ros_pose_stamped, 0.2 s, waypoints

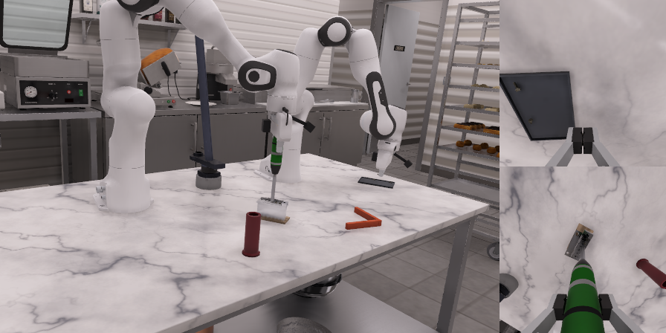R 396 -21 1001, -1 0 -100, 84 -54 0, 35. L 347 642 823, -7 -7 -100, 43 -90 3, 2. Camera 1328 -910 1257, -74 62 -25, 63 77 6
right_pose: {position: {x: 0.3956, y: -0.0205, z: 1.0006}, orientation: {x: 0.876, y: 0.482, z: -0.004, w: 0.000}}
right_gripper: {position: 0.0352}
left_pose: {position: {x: 0.3475, y: 0.6423, z: 0.8231}, orientation: {x: 0.974, y: 0.221, z: -0.043, w: 0.024}}
left_gripper: {position: 0.0016}

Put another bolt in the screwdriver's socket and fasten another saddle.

right_pose: {position: {x: 0.3956, y: -0.0211, z: 0.9924}, orientation: {x: 0.876, y: 0.482, z: 0.002, w: -0.005}}
right_gripper: {position: 0.0003}
left_pose: {position: {x: 0.3889, y: 0.5515, z: 0.8355}, orientation: {x: 0.951, y: 0.276, z: -0.118, w: 0.069}}
left_gripper: {position: 0.0000}
